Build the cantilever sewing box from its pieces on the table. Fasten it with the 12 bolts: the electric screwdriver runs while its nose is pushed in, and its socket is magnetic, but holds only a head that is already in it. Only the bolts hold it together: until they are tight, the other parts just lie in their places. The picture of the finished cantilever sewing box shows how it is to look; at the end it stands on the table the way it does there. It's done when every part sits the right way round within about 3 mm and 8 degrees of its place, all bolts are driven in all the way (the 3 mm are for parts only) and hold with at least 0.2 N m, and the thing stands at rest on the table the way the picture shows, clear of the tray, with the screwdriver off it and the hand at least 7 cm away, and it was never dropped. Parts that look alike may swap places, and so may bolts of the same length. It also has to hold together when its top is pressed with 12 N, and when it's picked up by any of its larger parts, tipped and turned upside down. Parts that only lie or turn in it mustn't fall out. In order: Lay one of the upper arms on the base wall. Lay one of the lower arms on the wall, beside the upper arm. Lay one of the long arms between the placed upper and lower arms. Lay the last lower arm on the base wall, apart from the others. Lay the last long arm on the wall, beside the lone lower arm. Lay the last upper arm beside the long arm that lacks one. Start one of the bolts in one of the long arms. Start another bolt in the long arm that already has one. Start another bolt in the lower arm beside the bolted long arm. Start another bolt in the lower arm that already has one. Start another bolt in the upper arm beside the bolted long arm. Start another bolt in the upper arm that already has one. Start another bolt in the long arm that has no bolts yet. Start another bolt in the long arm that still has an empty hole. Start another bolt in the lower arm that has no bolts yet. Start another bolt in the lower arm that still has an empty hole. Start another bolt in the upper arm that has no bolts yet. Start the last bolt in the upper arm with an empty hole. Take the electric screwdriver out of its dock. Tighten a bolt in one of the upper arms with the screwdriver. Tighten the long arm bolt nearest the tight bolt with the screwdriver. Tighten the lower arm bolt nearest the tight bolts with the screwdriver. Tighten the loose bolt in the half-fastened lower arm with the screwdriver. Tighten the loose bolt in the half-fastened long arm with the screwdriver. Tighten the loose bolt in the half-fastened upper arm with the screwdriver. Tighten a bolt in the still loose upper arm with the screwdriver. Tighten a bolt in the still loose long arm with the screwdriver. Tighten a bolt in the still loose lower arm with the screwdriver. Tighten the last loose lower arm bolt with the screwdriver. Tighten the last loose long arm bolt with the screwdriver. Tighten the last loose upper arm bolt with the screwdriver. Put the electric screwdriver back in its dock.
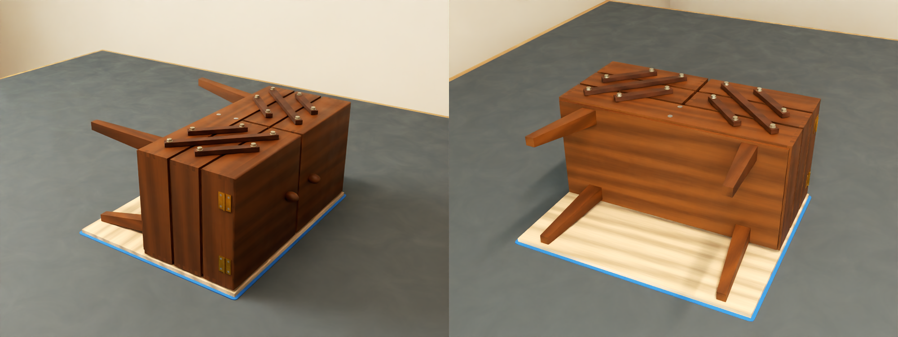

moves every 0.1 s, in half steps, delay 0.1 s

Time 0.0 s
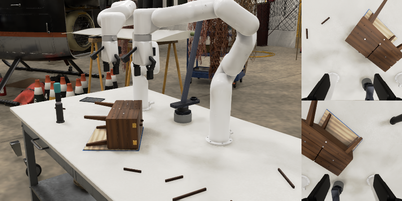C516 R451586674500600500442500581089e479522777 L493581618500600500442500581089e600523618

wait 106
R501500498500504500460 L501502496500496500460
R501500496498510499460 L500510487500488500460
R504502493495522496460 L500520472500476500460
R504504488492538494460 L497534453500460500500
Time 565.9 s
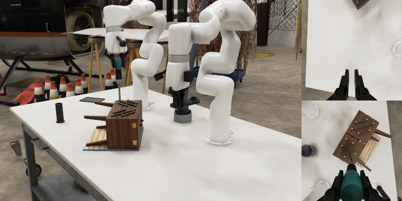C516 R461576671512597477412499452037e507526777 L527594558500600499562501578012e592523642

R503480503
R507472501
R519474495
R535490492
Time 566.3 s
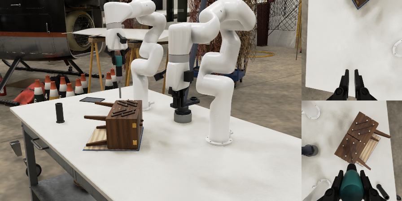C516 R462572671512597479412500453037e507525776 L527594558500600499562501578012e592523642

R547492489
R544492490
R532496492
R519496495
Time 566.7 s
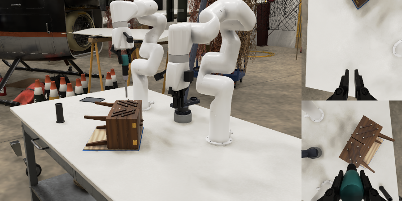C516 R470571669512597479412501453037e508526777 L527594558500600499562501578012e592523642

R510496498
hold
hold
hold
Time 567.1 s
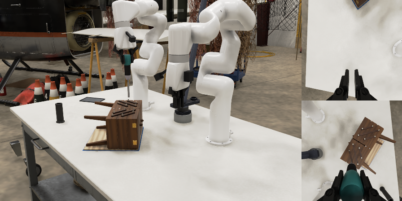C516 R472571669512597479412501452037e508526778 L527594558500600499562501578012e592523642

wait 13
R499500502
R498504506
R496506507
R495506506
R496506505
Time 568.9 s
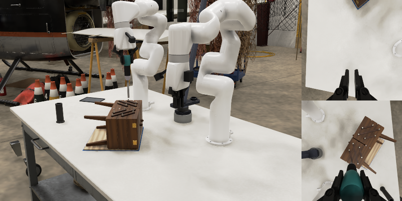C516 R472572670512597479412500452037e509527778 L527594558500600499562501578012e592523642

R499508502
R500506500
R500508500
R500508503
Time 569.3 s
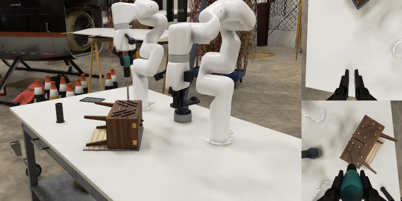C516 R471573670512597479412501452037e509527779 L527594558500600499562501578012e592523642

R500510503
R502516504
R502520504
R502522504
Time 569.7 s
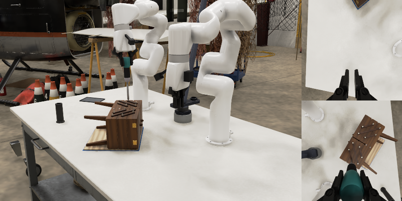C516 R471574670512597479412500453037e509527779 L527594558500600499562501578012e592523642

R500524503
R500526503
R500528503
hold
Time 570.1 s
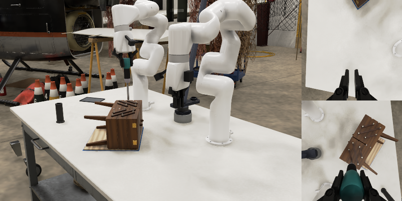C516 R471575671512597477412500452037e510528780 L527594558500600499562501578012e592523642

R500520503
hold
R500522503
hold
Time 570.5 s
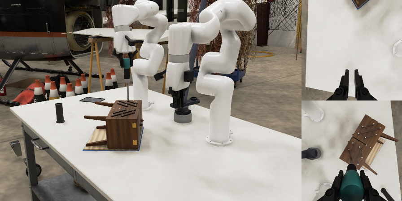C516 R471576670512597478412500452037e510527780 L527594558500600499562501578012e592523642

hold
R501522506
hold
hold
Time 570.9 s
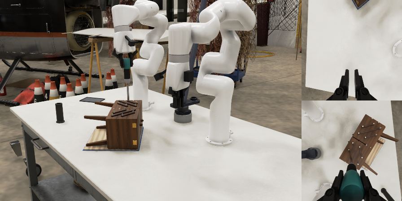C516 R471576670512597478412500452037e510527780 L527594558500600499562501578012e592523642

hold
hold
hold
hold
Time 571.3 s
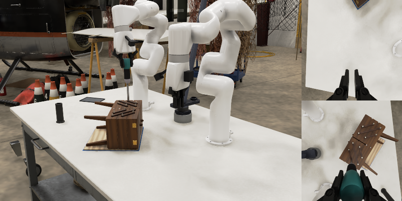C516 R471576670512597477412500452037e510528780 L527594558500600499562501578012e592523642

hold
hold
R502520504
hold
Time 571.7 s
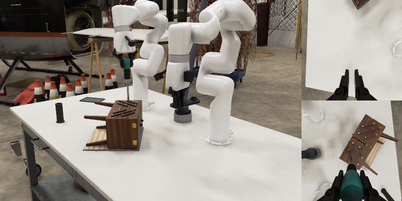C516 R471576670512597477412500452037e510528780 L527594558500600499562501578012e592523642

hold
R500520503
hold
hold
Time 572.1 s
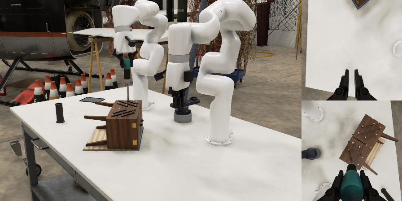C516 R471576671512597477412500452037e510528780 L527594558500600499562501578012e592523642

hold
R502520504
hold
hold
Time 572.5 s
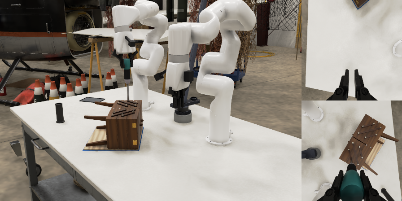C516 R471576670512597478412500452037e510528780 L527594558500600499562501578012e592523642

R500520503
hold
R499520504
hold
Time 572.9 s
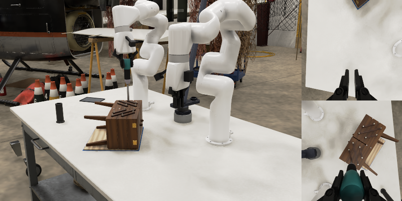C516 R471576670512597478413500452037e510528780 L527594558500600499562501578012e592523642

hold
hold
hold
hold
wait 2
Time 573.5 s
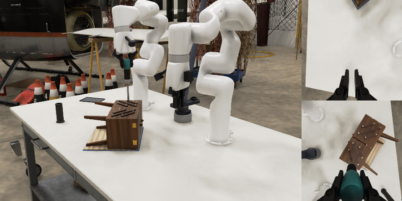C516 R471576671512597477412500452037e510528780 L527594558500600499562501578012e592523642

hold
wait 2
R502514504
R502506504
R501492506
